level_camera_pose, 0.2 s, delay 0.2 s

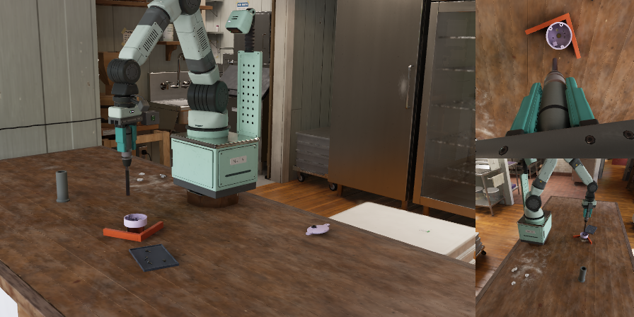R -328 333 1562, 0 100 0, -52 0 -86, 31. Camera 597, 0 23 97, 100 -1 0
R418583641500600500448500414031

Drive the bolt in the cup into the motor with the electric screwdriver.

R428592630500600500461500408000
